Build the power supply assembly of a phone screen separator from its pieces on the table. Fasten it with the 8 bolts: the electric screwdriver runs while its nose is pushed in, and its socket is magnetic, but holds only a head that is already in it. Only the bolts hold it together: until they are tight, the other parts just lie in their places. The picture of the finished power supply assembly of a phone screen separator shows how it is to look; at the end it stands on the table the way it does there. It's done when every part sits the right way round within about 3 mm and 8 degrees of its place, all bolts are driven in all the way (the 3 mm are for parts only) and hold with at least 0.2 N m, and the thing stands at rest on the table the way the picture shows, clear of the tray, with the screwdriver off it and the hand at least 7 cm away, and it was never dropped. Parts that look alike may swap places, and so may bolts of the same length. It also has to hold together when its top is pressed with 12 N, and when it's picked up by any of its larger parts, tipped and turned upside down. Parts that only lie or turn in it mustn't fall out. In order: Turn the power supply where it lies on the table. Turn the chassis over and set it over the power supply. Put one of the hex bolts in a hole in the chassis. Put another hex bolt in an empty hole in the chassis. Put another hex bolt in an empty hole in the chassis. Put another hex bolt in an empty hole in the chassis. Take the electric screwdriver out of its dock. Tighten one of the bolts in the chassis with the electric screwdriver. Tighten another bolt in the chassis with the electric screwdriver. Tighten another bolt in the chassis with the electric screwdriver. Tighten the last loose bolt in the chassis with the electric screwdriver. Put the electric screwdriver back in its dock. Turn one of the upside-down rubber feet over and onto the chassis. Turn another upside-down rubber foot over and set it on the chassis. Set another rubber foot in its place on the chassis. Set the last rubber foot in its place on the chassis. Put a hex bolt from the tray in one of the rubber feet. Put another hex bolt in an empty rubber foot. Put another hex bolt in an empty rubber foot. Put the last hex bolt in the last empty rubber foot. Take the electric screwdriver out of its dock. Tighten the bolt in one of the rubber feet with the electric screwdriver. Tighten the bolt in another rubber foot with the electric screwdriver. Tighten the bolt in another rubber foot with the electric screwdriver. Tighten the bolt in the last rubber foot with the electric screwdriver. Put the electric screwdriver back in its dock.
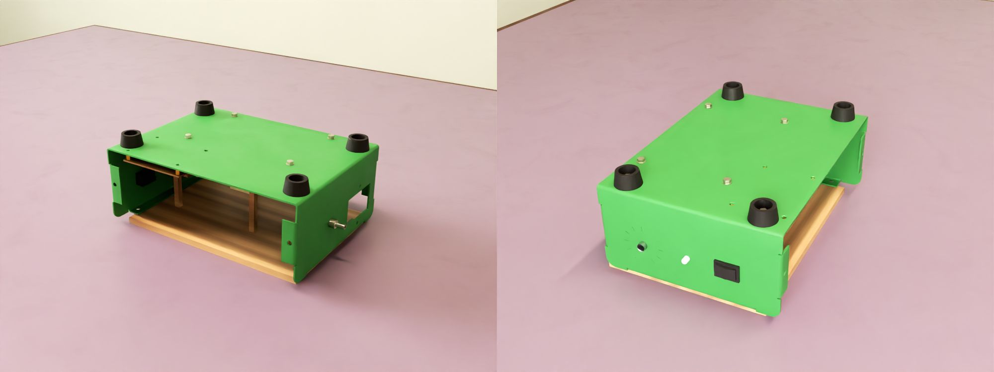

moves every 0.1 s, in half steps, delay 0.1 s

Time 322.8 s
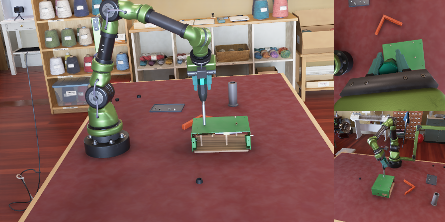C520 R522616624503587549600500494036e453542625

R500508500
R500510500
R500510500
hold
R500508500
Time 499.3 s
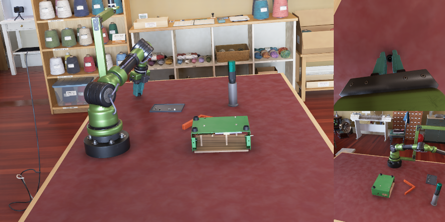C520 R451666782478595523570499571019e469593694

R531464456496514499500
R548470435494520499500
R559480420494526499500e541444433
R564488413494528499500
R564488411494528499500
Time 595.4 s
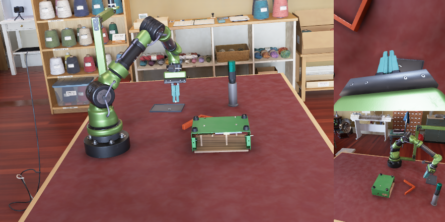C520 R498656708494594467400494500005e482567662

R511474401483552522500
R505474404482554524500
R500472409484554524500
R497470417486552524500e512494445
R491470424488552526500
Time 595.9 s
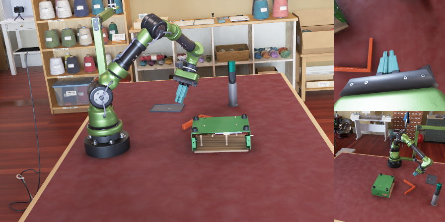C520 R501649685462586465412479543005e484563648

R489470429488554526500
R488470433490554527500
R487472439492552525500
R486474445492552527500
R485474451494552527500
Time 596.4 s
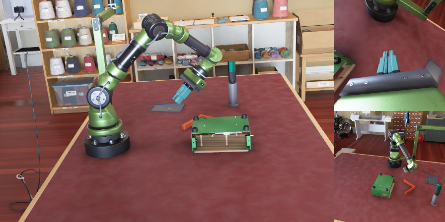C520 R498641666430570484450468580005e485561634

R489474456496552528500
R490474460496554526500
R493474465498554526500
R497476467500552526500
R503480468502552527500
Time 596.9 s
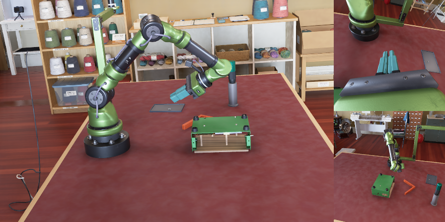C520 R495634654416549525508466594005e483560622

R507482469502554527500
R511484469504554527500
R513486468506554525500
R518488464509554524500
R522490461509554524500
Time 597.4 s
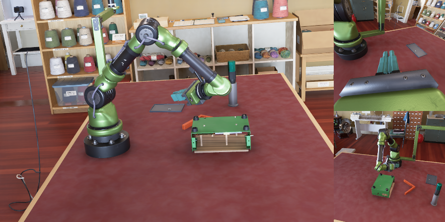C520 R497629645430528566559471575005e481560610

R525494457509554524500
R526496451511554522500
R527498445513554520500
R529502440513554518500
R530506434513554518500
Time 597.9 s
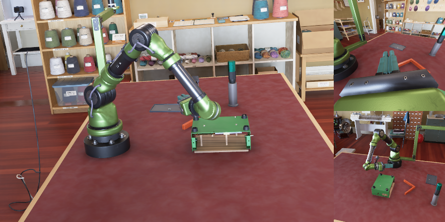C520 R503628634464510593590480538005e477563599

R527510429515554519500
R524514423516554517500
R522520420516554513500
R516528432513546510500
R512534449511536508500
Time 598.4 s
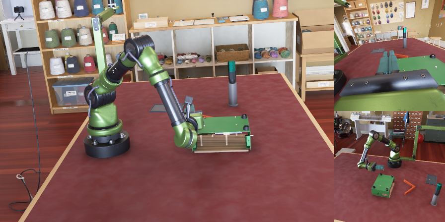C520 R511632612517493598598494483005e474569587

R508534473507524505500
R507530491504512503500
R506524501
R503516505
hold
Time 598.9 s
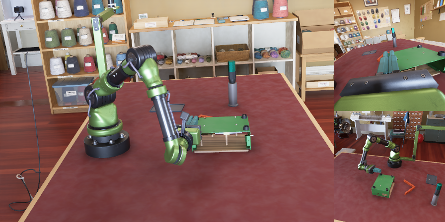C520 R513639607532489594595499468005e475575581

hold
hold
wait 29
R500502500
R498504500
R498506500
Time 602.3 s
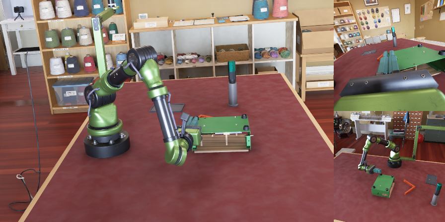C520 R513640608531490594595499468005e475576581

R498508502
R500510500
R500508500
R500506500
R500504500500502500500
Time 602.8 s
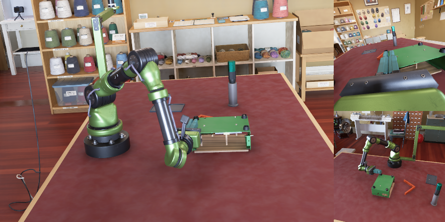C520 R513642608531490594595499468005e476578581

hold
R500502500
hold
hold
R500502500
hold
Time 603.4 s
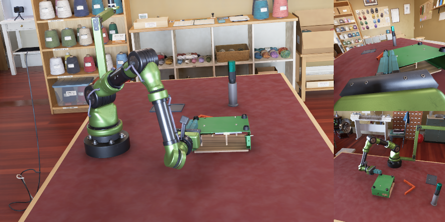C520 R513643608532489594595499468005e476578580

hold
R500504500
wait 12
R498502500
R500500500
hold
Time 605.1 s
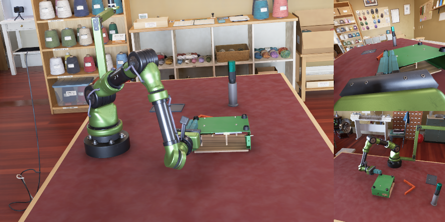C520 R513643608532489594595499468005e476578580

hold
hold
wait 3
R500500502
R500502502
hold
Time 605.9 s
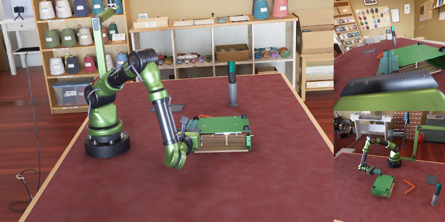C520 R513643608532490594595499468005e476578581

hold
R500504500
hold
hold
R500506500
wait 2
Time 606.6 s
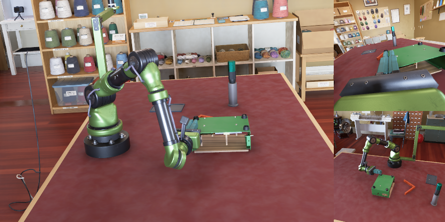C520 R513643608532489594595499468005e476578580

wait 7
R500504500
hold
R500502500
R500500500
hold
hold
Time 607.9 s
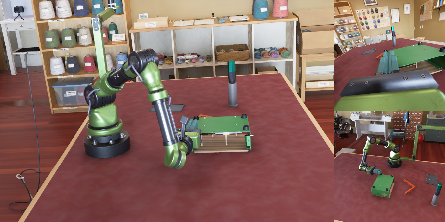C520 R513643608532489594595499468005e476578580

hold
hold
hold
R500502500
hold
hold
hold
R500504500
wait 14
R500502500
R500500500
hold
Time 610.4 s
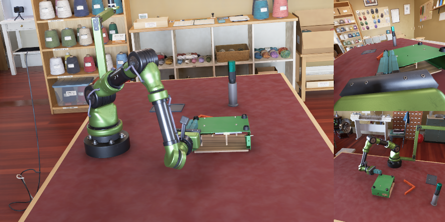C520 R513643608532489594595499468005e476578580

R502498500
R502500500
hold
hold
hold
hold
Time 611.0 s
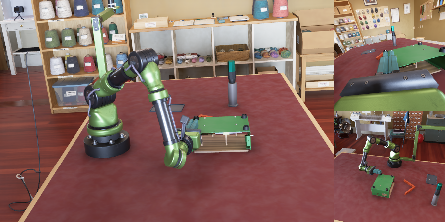C520 R513643608532490594595499468005e476578581

R500502500
hold
R498502500
hold
R500502500
hold
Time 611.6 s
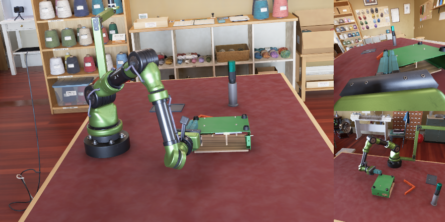C520 R513643608532490594595499468005e476578580

hold
hold
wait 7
R500500500500500500515
R500500500500500500506
hold
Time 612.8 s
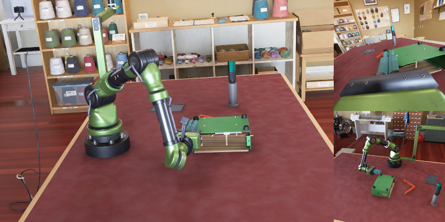C520 R513643608532490594595499468005e476578580

hold
hold
hold
hold
hold
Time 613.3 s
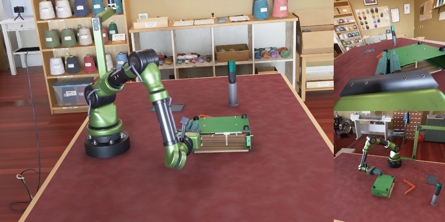C520 R513643608532490594595499468011e476578580

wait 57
R500498500
R500496502
R498488500
R497476493
R495468493494498497500
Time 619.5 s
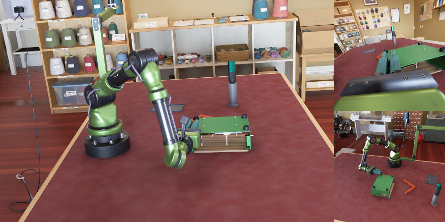C520 R513643608532490594595499468011e476577581

R490468500487494490500
R486474514481490481500
R485484532472486471500
R487494549465482464500e501456549
R488500555464480460500
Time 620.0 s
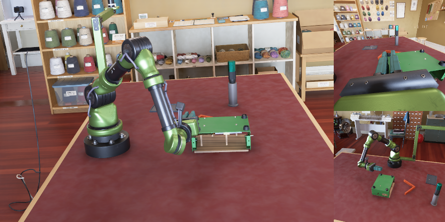C520 R510635610525500597595482475011e472568586

R487502557464478458500
R487500559466476458500
R487500559468476459500
R485500556468474457500
R485502556470472457500
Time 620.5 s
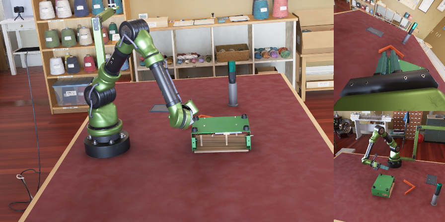C520 R506635626510524596582444506011e470556600

R485504558472470457500
R485506560474470456500
R485504560476468456500
R485504560476468458500
R487504561478466458500
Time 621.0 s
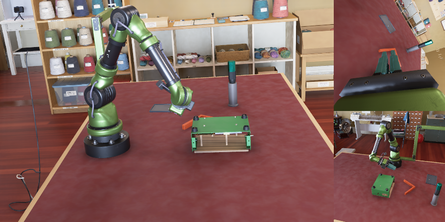C520 R502636641499546589547422541011e462548613

R487506559478464458500
R487508559480464459500
R489508561482462459500
R489508561482460459500
R489508561482460461500
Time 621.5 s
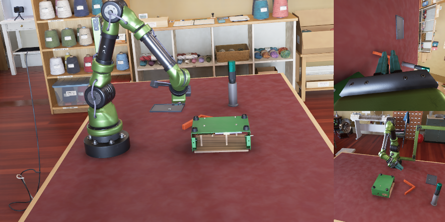C520 R499638656493562578503422563011e453542623

R487508559481460463500
R487508559483458463500
R487508559483456465500
R487510559483456465500
R489510559483454467500
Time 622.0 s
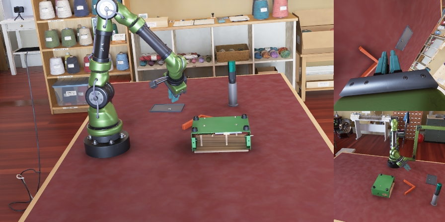C520 R496640674490578561448443564011e447540630

R489512559482454469500
R489512559480454469500
R489514559480454471500
R493516558480452473500
R494518556480452475500
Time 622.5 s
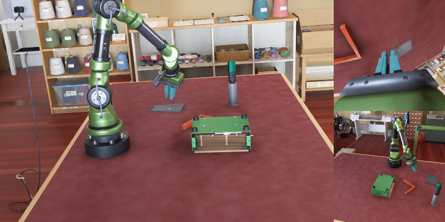C520 R493643688492589545415471544011e447541635

R494516556478452474500
R492516553477452476500
R492516551475450478500
R492518551473450480500
R492518551472452482500
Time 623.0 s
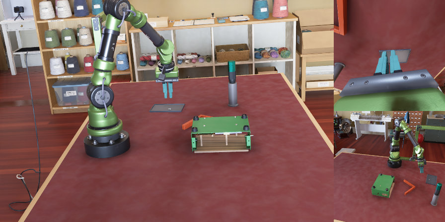C520 R490648705499598521400499499011e455544643

R492518549470452483500
R492518549468452485500
R495520548468454487500
R495520548468456487500
R495520544469460489500
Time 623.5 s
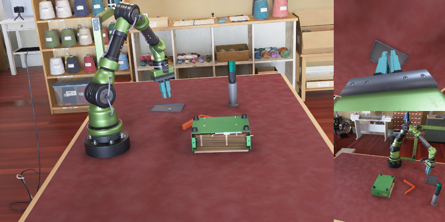C520 R488653718510599495411506455011e461552661

R497522534475468492500
R498522524483478495500e514534539
R500516512
R501510504498496500500
hold
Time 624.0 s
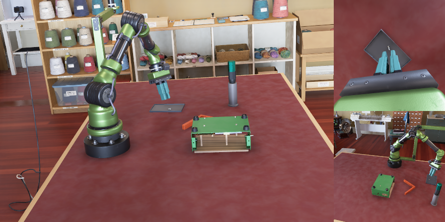C520 R487658726519596479425501433011e464561674

hold
R500500500
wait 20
R502502498
R505506495
R512510488
R517516480
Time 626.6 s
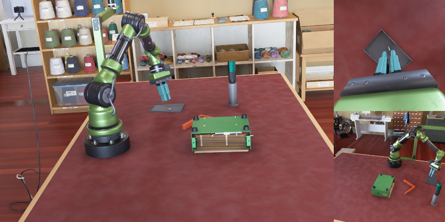C520 R488659726520596479426500433011e464561674

R522520475e518504491
R522524475500498500500
R517526482
R510526489
R503522496
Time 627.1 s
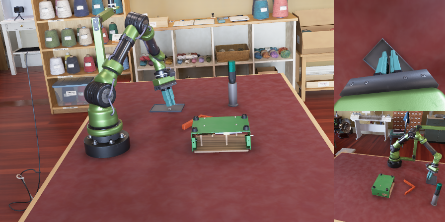C520 R493665721520596479427500432011e468562672

R500516500
R500510502
R500506500
hold
R500502500
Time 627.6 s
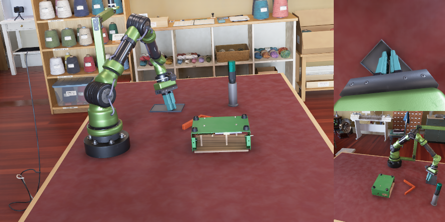C520 R493669720520596479427500432011e469564674

hold
hold
hold
hold
hold
R500502500500500500489
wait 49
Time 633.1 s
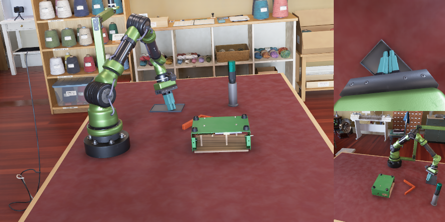C520 R493669720520596479427500432005e469564674

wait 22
R500498500
R500490500
R504474501
R509458497500498498500
R524452491503494496500
R543454484507486493500
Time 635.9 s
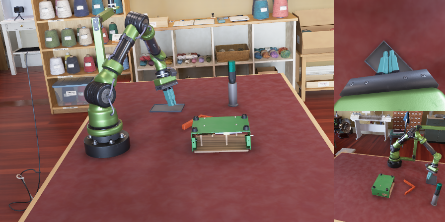C520 R494664720520596479427501432005e468562672

R567464474510480489500
R584476464512474488500
R596484456513470484500
R597486450513468482500
R593486445513468480500
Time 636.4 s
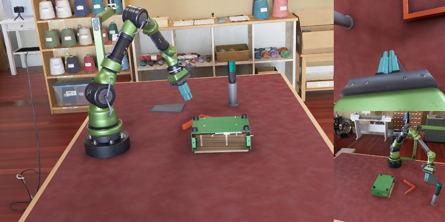C520 R515655711534594495445516418005e468554660

R592484443513468480500
R588482441512468477500
R585482436512468476500
R577482435510468475500
R569482434510470475500
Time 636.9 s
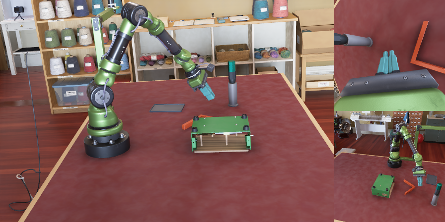C520 R539651695550584518477534409005e468550646

R554488439507474479500
R538492453504482484500e484496526
R529490466504486486500
R529488468504488486500
R536488453505484483500
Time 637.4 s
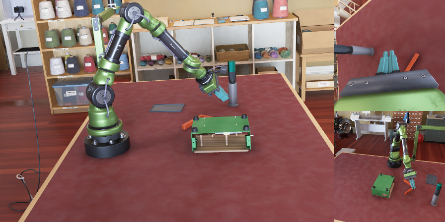C520 R550647682558574534501541409005e466549646

R542484438506480477500
R542482423506476473500
R537480417505476468500
R532480412505476466500
R528480409507476465500
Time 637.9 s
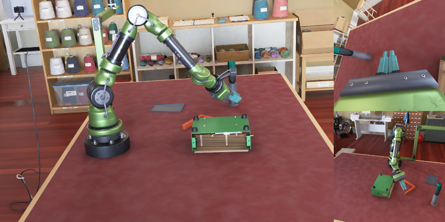C520 R561643663566557549528541413005e471551642

R523480404508476463500
R515482401506476460500
R507482398504478460500
R498480396506480458500
R490480395506482458500
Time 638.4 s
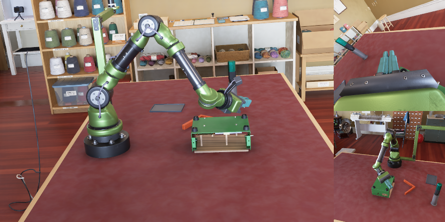C520 R565638637569530566558530425005e483559626

R481482396506484458500
R473484399507486457500
R469486400507486457500
R469496414506488462500
R473506435505492470500
